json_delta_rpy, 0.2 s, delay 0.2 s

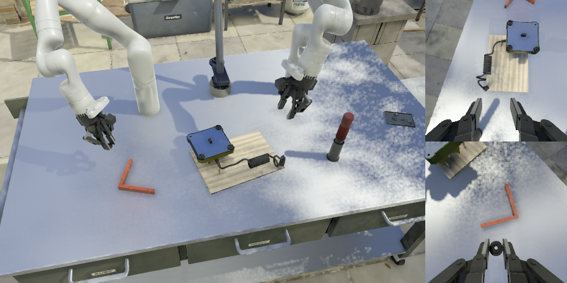R 368 -477 152, 20 28 -94, 82 -57 0, 22. L 440 127 264, 8 -30 -95, -97 -25 0, 48. Camera 1248 -285 1064, -66 13 -74, 20 98 0

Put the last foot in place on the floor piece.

{"right": {"position": {"x": -1.8, "y": 43.6, "z": 6.6}, "rotation": {"roll": -0.4, "pitch": -0.2, "yaw": 7.7}, "grip": 0.19}, "left": {"position": {"x": 6.7, "y": 45.8, "z": 3.2}, "rotation": {"roll": 0.3, "pitch": 0.1, "yaw": -0.1}, "grip": 0.61}}
